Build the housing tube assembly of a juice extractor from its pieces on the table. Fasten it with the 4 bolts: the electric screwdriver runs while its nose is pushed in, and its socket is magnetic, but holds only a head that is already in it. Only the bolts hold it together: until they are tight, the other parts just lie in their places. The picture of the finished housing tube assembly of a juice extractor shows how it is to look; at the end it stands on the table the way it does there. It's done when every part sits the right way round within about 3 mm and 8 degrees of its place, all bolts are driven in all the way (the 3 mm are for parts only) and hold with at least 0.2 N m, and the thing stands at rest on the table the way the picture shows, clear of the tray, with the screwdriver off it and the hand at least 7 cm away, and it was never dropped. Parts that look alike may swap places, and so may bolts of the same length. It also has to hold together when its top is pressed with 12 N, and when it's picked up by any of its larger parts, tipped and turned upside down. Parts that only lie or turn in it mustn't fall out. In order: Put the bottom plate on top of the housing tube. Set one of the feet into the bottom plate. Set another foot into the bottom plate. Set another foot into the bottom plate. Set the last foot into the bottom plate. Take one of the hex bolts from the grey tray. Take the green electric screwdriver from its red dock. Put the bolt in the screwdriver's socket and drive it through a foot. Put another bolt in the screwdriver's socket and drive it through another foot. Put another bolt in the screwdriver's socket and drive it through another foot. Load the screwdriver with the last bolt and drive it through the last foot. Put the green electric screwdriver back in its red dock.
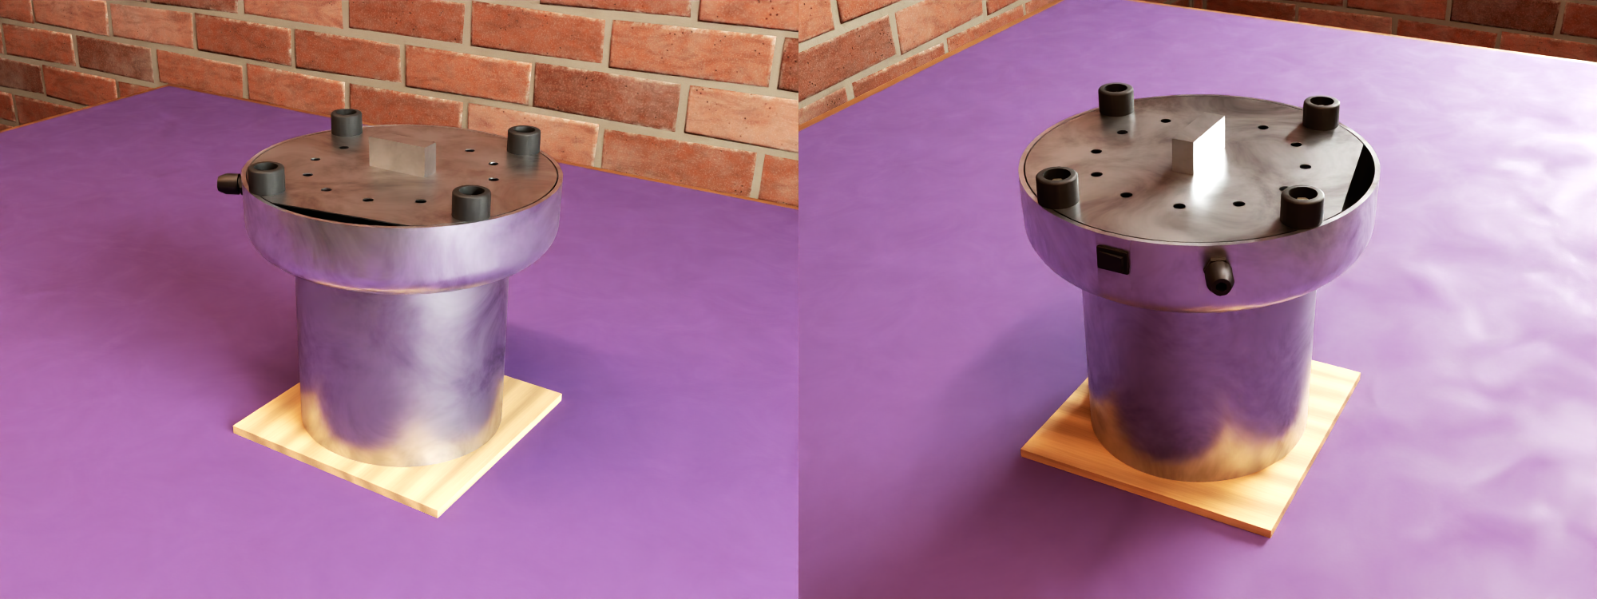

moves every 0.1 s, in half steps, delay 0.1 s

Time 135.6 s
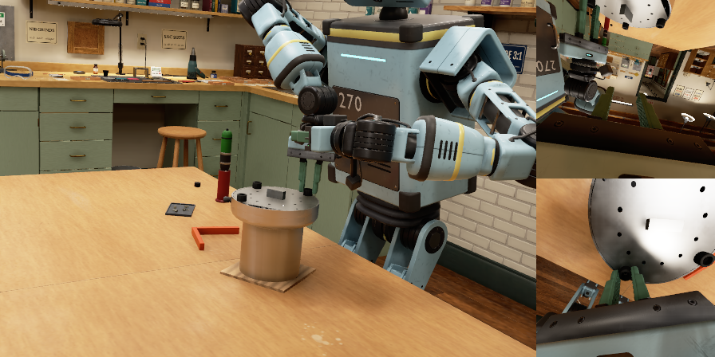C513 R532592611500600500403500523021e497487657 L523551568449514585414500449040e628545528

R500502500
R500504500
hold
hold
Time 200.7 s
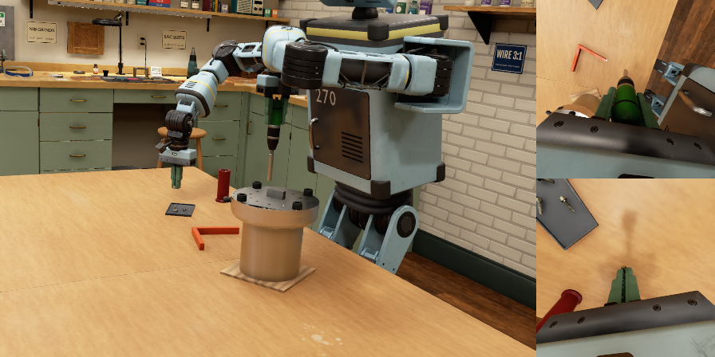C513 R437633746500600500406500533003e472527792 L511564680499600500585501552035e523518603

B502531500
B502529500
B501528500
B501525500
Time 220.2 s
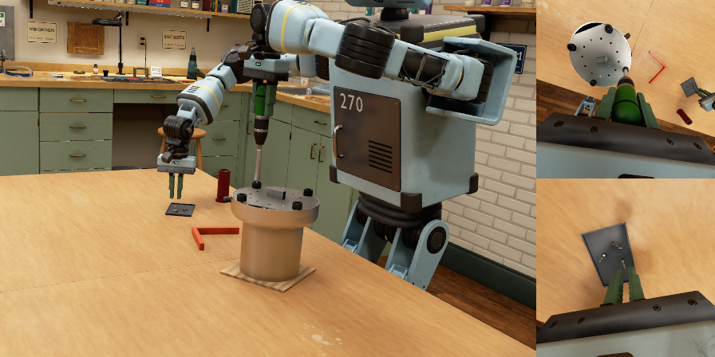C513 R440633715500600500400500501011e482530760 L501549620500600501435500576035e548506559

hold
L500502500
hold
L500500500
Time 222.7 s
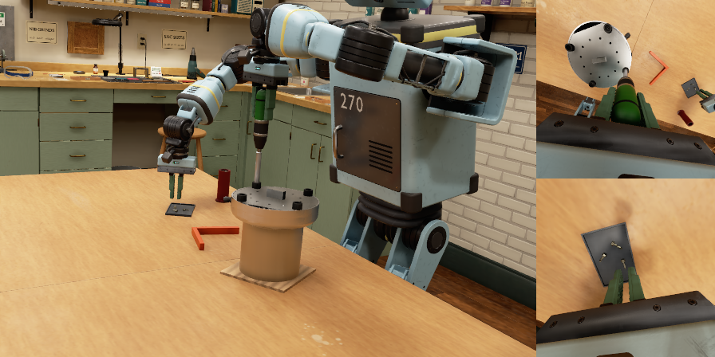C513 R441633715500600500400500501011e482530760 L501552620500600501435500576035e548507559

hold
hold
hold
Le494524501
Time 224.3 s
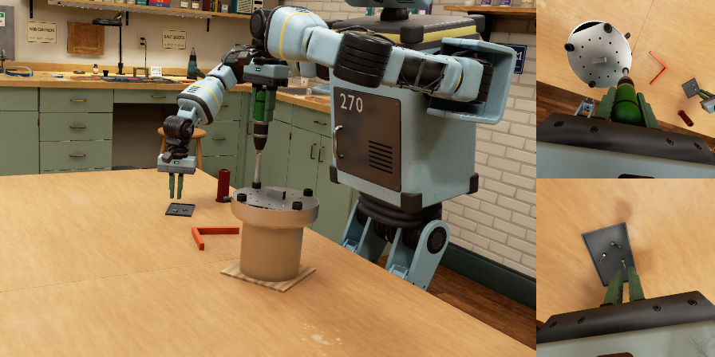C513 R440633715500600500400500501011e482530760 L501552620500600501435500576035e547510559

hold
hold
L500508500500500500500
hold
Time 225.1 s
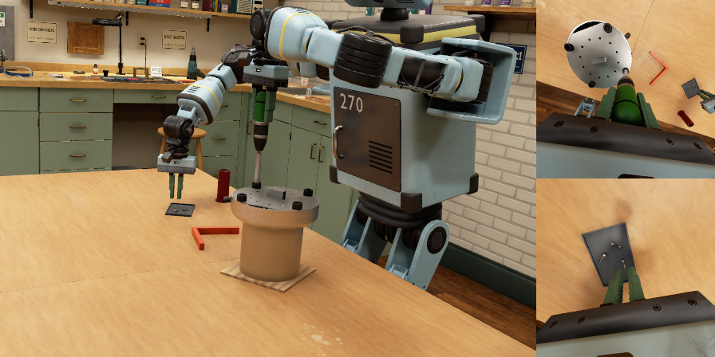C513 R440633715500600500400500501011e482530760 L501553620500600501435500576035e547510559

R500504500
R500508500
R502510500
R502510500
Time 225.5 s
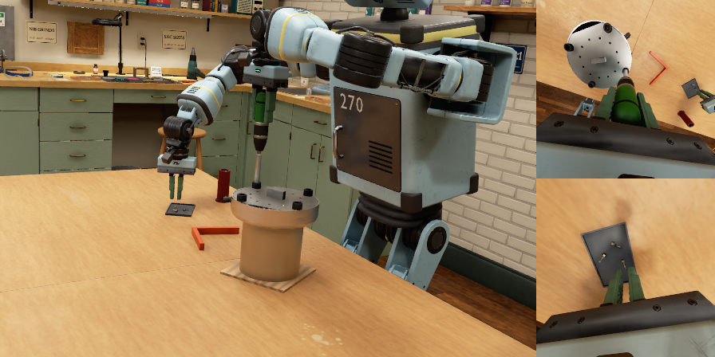C513 R441633715500600500400500501011e482530760 L501553620500600500435500576035e547510559

R500510500
R500510498
R501510498 L500510498
R500510500
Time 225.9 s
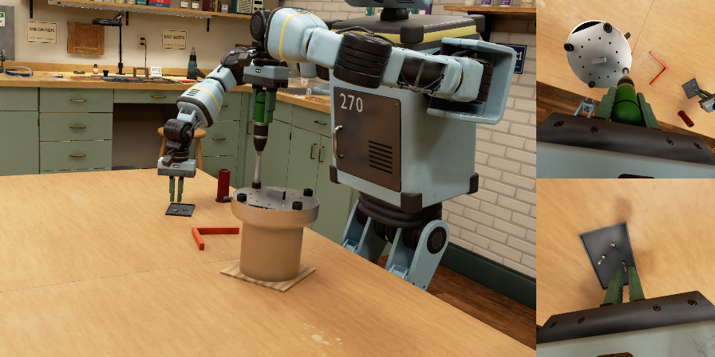C513 R441635715500600500400500501011e481531759 L501553620500600500435500576035e547510559

R500510502 L500508500
R500510502
R498510500
R498510499 L500510500
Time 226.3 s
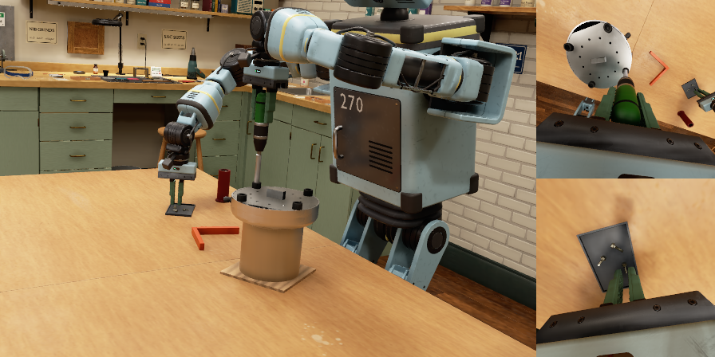C513 R441637715500600500400500501011e481532758 L501553619500600501435499576035e547510558

R500508498
R502506500
R500506500
R500506500
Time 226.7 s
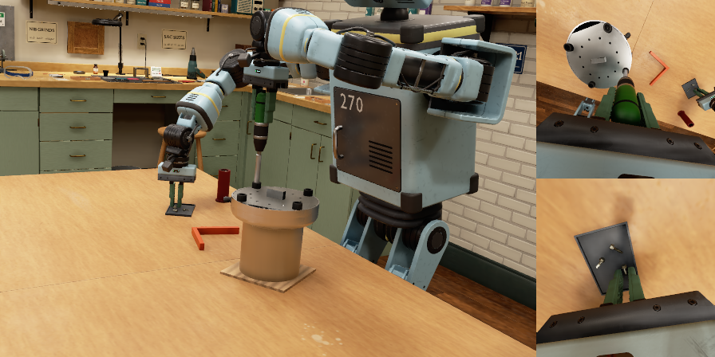C513 R441639715500600500400500501011e481533757 L501553620500600501435499576035e547510558

R498506500
R498506500
R500500500
hold
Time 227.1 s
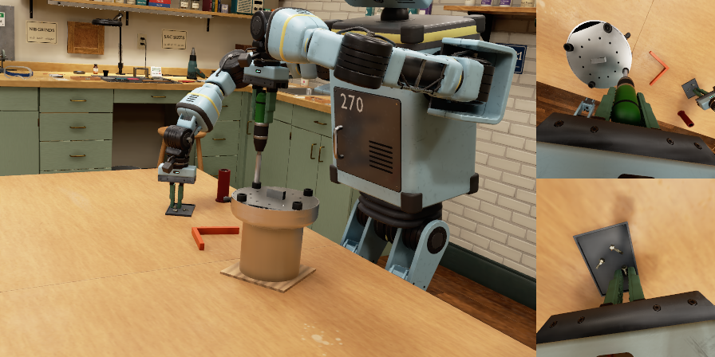C513 R441640715500600500400500501011e480533757 L502553620500600501435499576035e547510558

hold
hold
hold
hold
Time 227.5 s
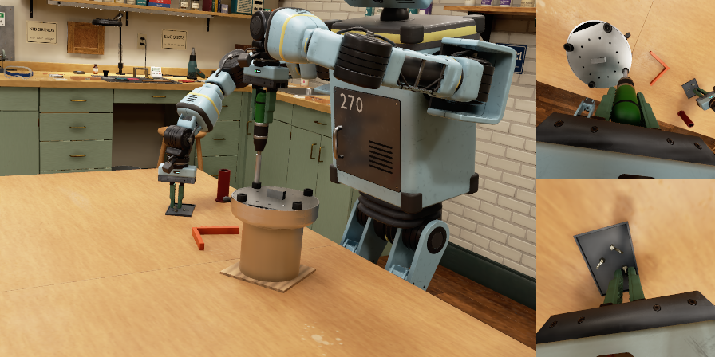C513 R441640715500600500400500501011e481533757 L501553620500600501435499576035e547510558

R498500500500500500489
hold
hold
hold
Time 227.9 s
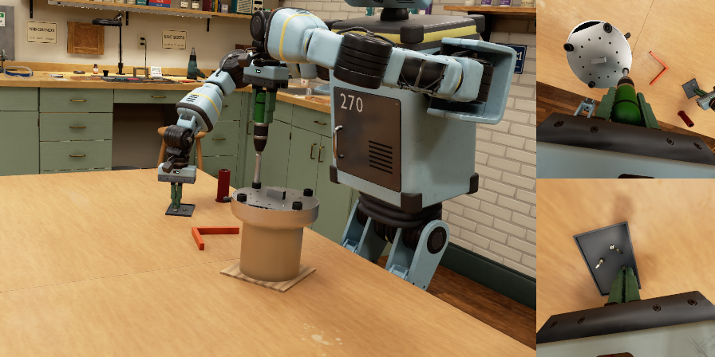C513 R441640715500600500400500501002e481533757 L501553620500600501435499576035e547510558

hold
hold
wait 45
R500498500 L500506500
R500490500 L500496500
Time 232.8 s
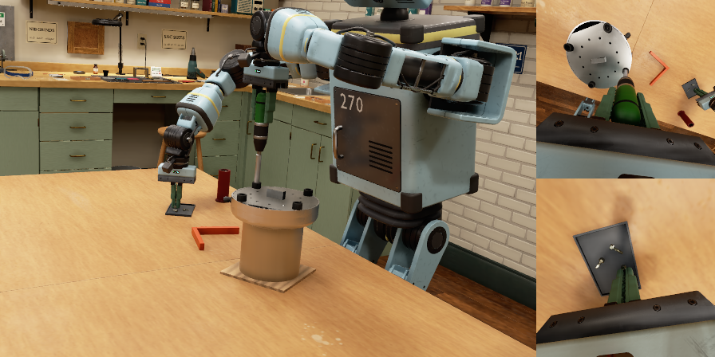C513 R441640715500600500400500501003e481533757 L501553620500600501435499576035e547510558

R501476496 L500484500
R506456484495498497500 L498470500502500500500
R513444468488494495500 L495458497509502504500
R523438443482490494500 L483468490524508513500
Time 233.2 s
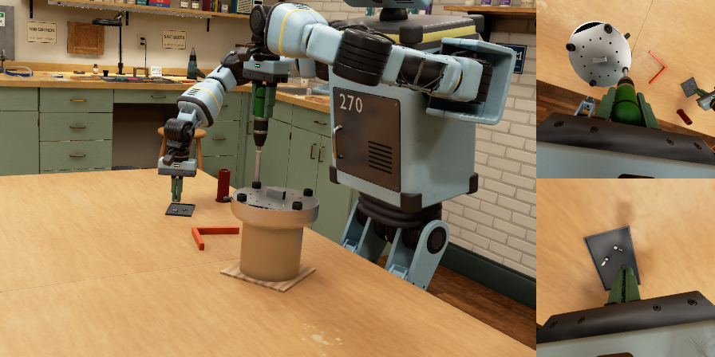C513 R442633713501600497400501500003e482531760 L501549620500600502436498576035e547509559

R532440422478488493500 L470486478538514522500
R535444409473484490500 L462494470547518532500
R539448406469482489500 L462496470545516534500
R541450406467482490500 L470496477531510527500
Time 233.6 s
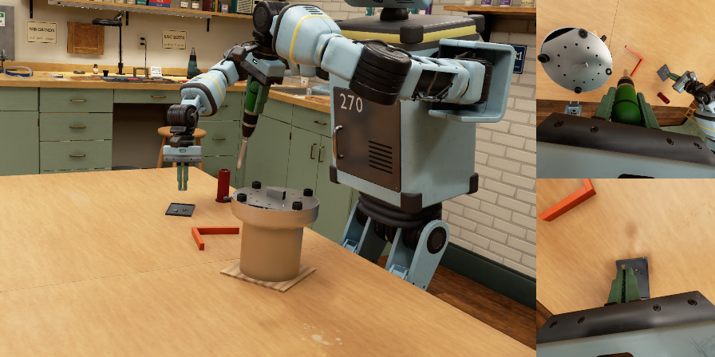C513 R449620696508598480401506489003e483528762 L494546615483594531447465577035e555516548

R541452406465482492500e491494490 L480496486517504519500
R540454404465480492500 L488496495
R542456403465478490500
R542456403467480490500
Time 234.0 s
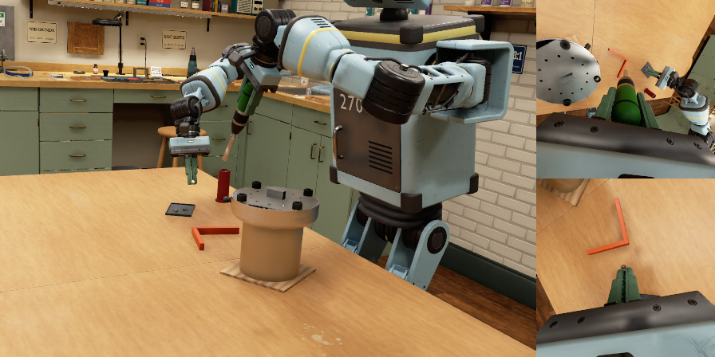C513 R457611678517590461403508475003e481527760 L491545612474587542454451574035e561523543

R545456405467480492500
R544458403468480494500 L502500500
R544462403469482493500
R541464408474484494500e481514455 L500500500502500501500
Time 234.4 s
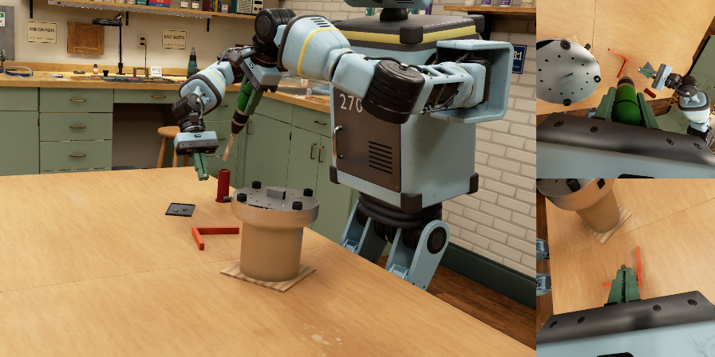C513 R467600654532575442410505457003e478530754 L491545612474587542454451574035e560523543

R539466414478486495500
R532470430483490496500
R527480450489494497500
R517482469493496498500
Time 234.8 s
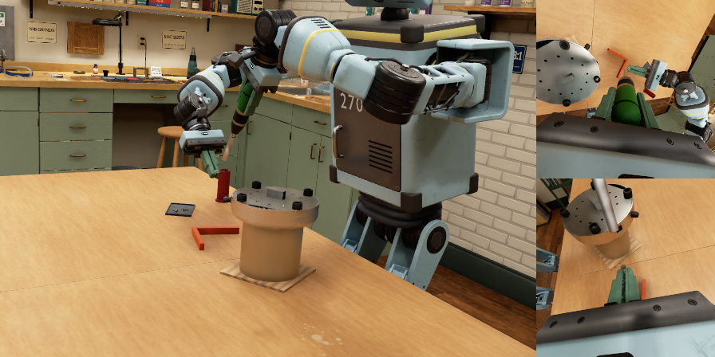C513 R475593637540565435414501448003e474533744 L491546612474587543455450574035e561523543

R510484481
R507482488498500500500
R506482492
R505486495
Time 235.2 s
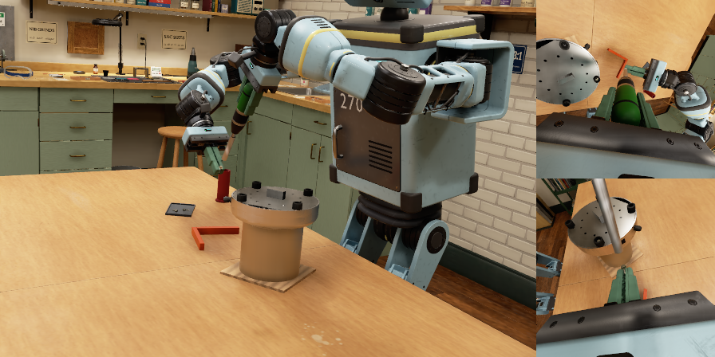C513 R478589633541563434415500447003e473534742 L491545612474587543455450574035e561523543

R503490495
R501494496
hold
hold
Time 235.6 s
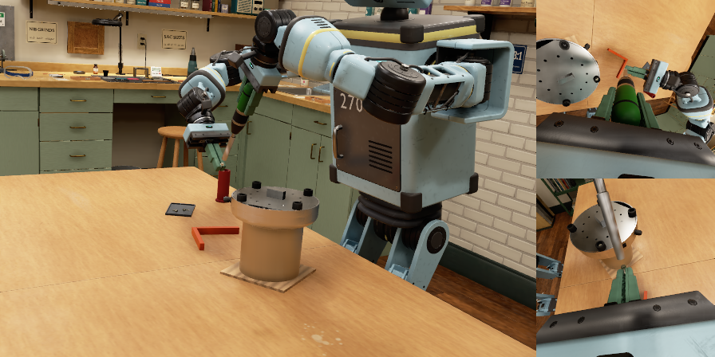C513 R478587632541563434415500447003e473533741 L491545612474587543455450574035e561523543

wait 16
R502500500500500500504
R501496498
R503492495
R503490495
R503490495
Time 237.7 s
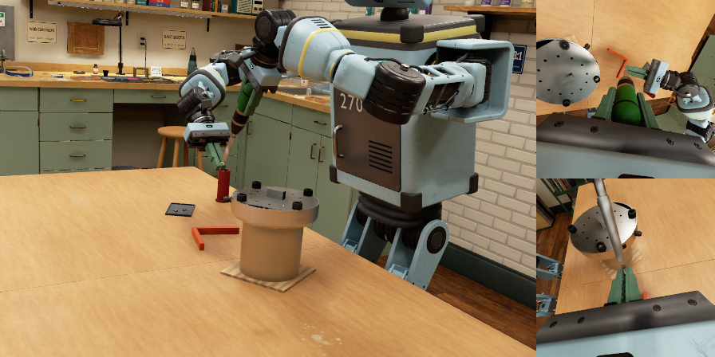C513 R478587632541563434415500447003e473532741 L491545612474587543455450574035e561523543

R501492498
R501494498
R501494498
R503492495
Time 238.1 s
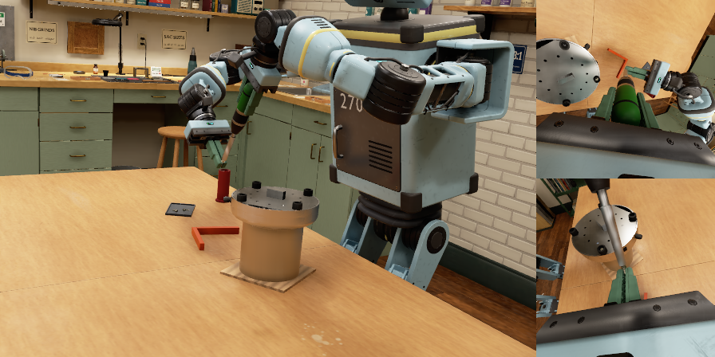C513 R479585631541563434415500447003e472532741 L491545612474587543455450574035e561523543

R503492495
R503492495
R501492498
R503490495
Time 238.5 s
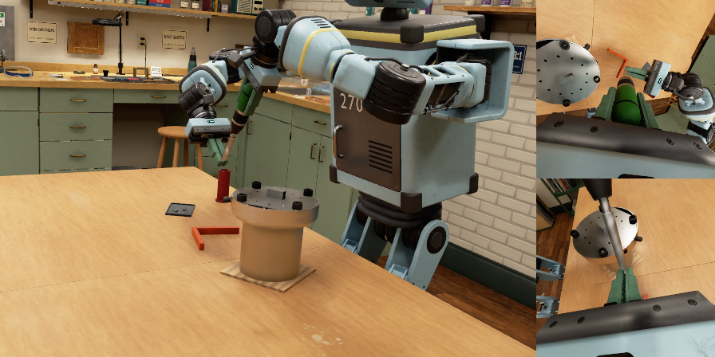C513 R479584630541564434415500447003e472531740 L491545612474587543455450574035e561523543

R503490495
R505490495
R503490495
hold
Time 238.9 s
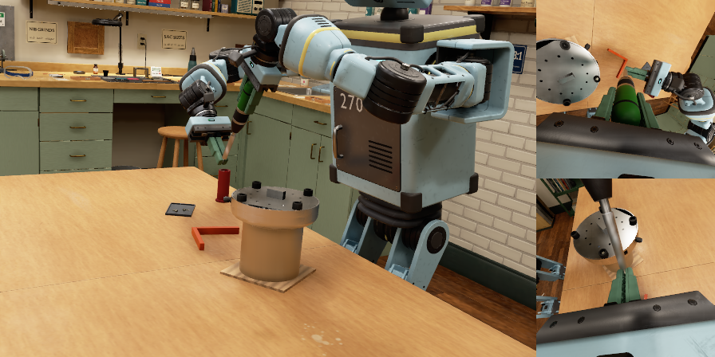C513 R480583630541564435415500447003e472530740 L491545612474587543455450574035e561523542

R501496498
R500502500
R500504502
R499504502
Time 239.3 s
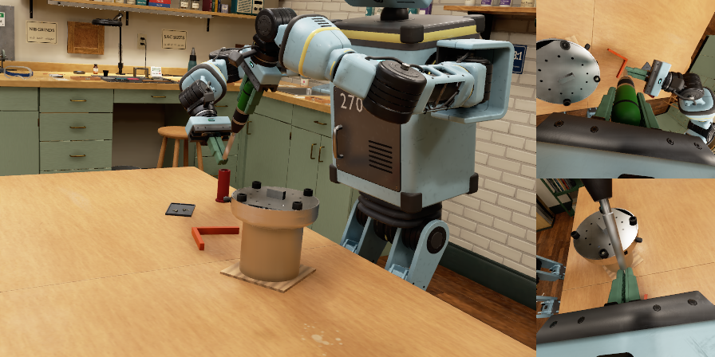C513 R479583630541564435415500447002e472530740 L491545612474587543455450574035e561523542

hold
R500500500
hold
hold
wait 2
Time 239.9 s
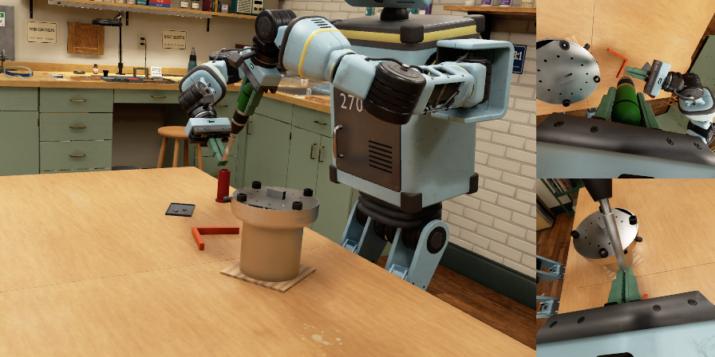C513 R479583630541563434415500447002e472531740 L491545612474587543455450574035e561523543

hold
hold
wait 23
R500502500500500500515
R500502500500500500509
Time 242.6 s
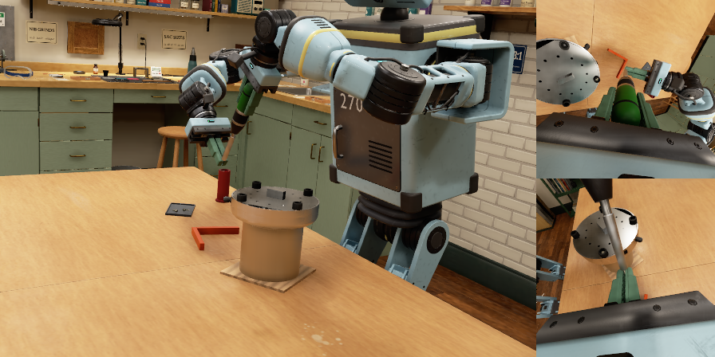C513 R479583630541563434415500447002e472531740 L491545612474587543455450574035e561523543

hold
hold
hold
R497494505e499490502
R495488512
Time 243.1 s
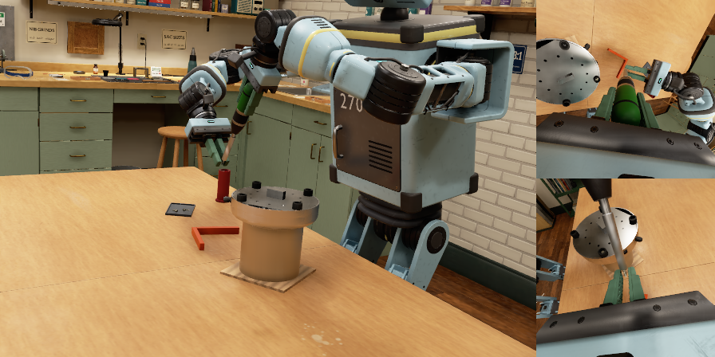C513 R479584630541563434415500447011e472531740 L491545612474587543455450574035e561523543

R486482526502500501500
R475476541505500505503
R466488562509498510500 L503492497
R458508580514496515496 L506486492
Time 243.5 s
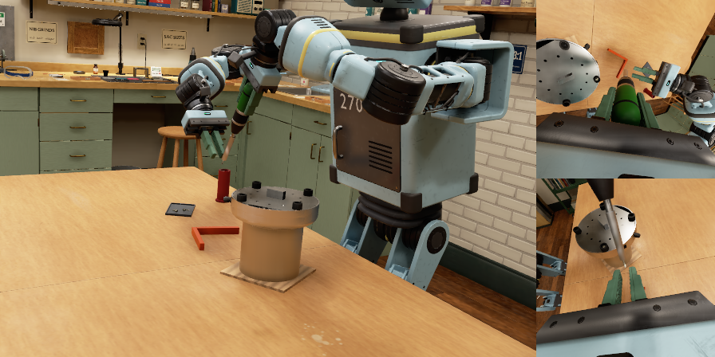C513 R475579637539566436415499447014e473528744 L491545612474587543455450574035e561523542

R452526592519496520500 L514474482494502499500
R451540596524496523500 L524466472487506497500
R453548596528494524500e516484531 L541460457480510495500
R455550593531494525500 L558460443473512490500
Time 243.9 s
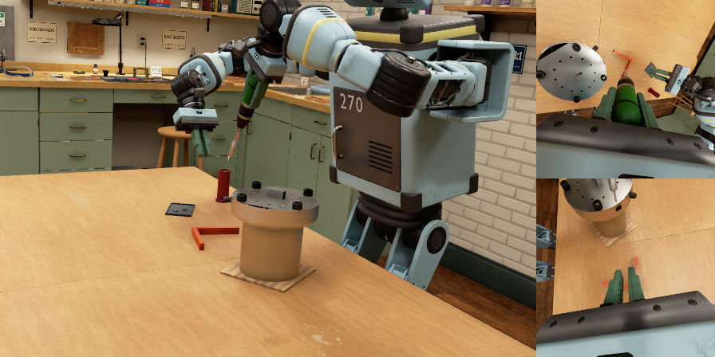C513 R465586657530580448417495444010e478525754 L495540607477590537456456578035e562520541

R456554591533494527500 L570464433468512487500
R458558590535494526500 L576470430466512486500
R456562591537494526500 L578478430467512483500e544444479
R454564589537494526500 L578486432471510482500e558428478
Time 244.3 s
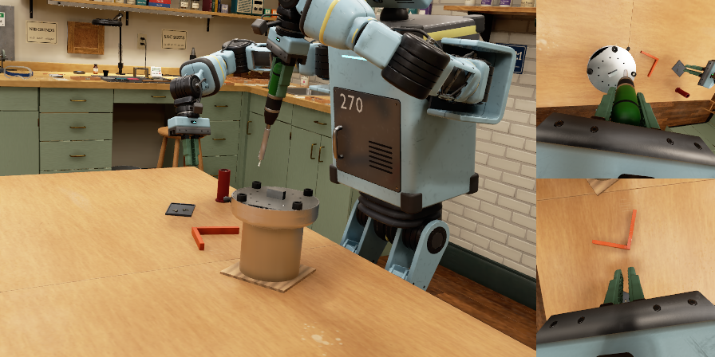C513 R456596674516593468421493439010e480523759 L508533595487597519460477589035e568510537

R457568587537494526500 L568502440478508485500e556444478
R461572584537494524500 L555522454485506487500e547468482
R463576577534494521500 L534530471489504490500
R465576568531494519500 L515522486e514494497
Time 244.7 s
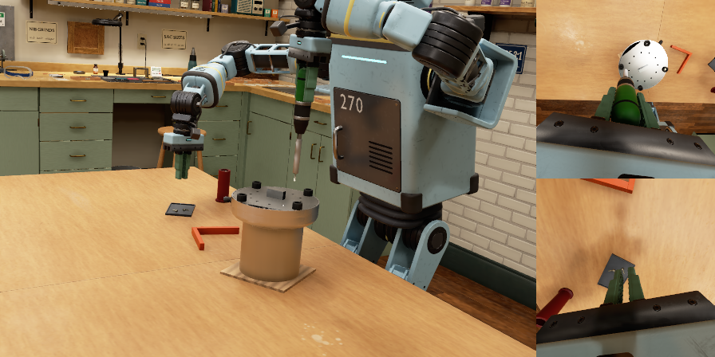C513 R446613695497600497425496434010e480525759 L523535582499600502465498594035e579499533

R476580555527496516500 L503524495497500497500
R484572535520496514500e485522471 L500520500
R492554518512498507500 L500520502
R497534505 L500518500
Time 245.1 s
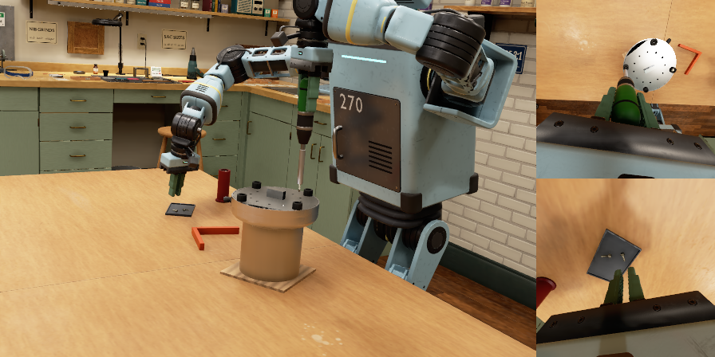C513 R441629705486598514428500431010e478530754 L524540581501600500465501594035e581500532

R500518500500500502500 L500514500
L500512500
hold
L500500500
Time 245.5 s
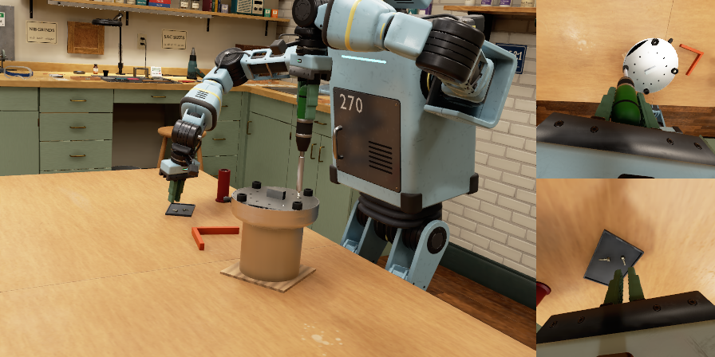C513 R440632706485598515428500431010e477532752 L524544581501600500465501594035e581502531

hold
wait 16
L500502500
L500504500
L500508500
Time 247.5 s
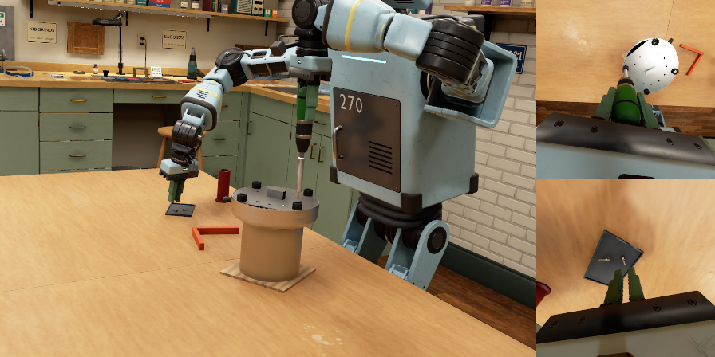C513 R440632706485598515428500431010e477532752 L524544581501600500465501594035e581502531

L500508500
L500508500
L500506500
L500506500
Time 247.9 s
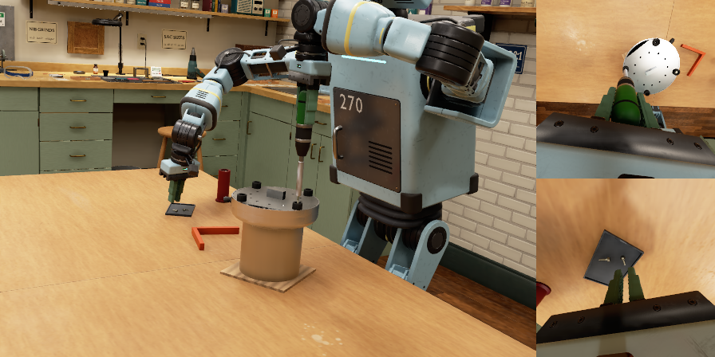C513 R440632705485598515428500431010e477532752 L524547581501600500465501594035e581503531

L500504500
L500504500
L500504500
L500504500
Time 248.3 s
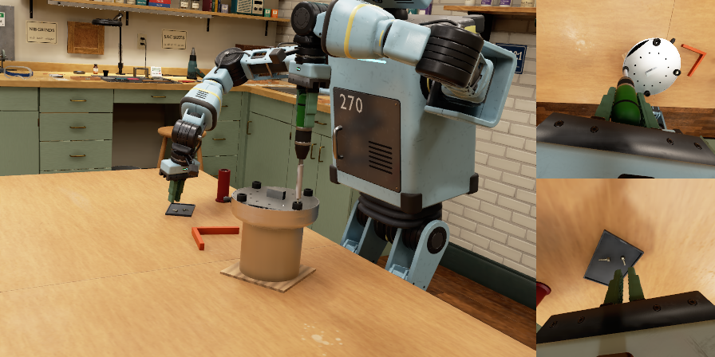C513 R440632705485598515428500431010e477532752 L524548581501600500465501594035e581504531

L500504500
hold
L500500500
L500500500
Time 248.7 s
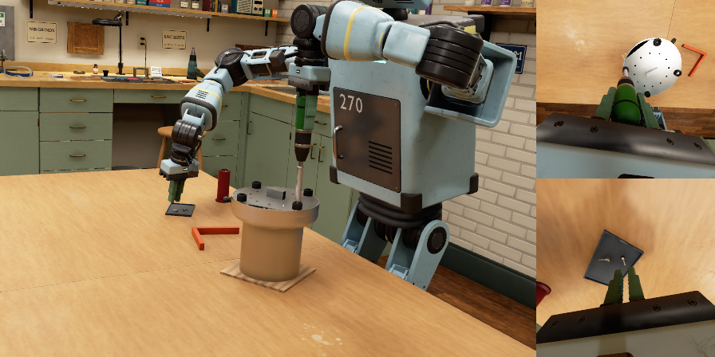C513 R440632705485598515428500431010e477532752 L524549581501600500465501594035e581505531

L500502500
hold
L502500501
L500500502
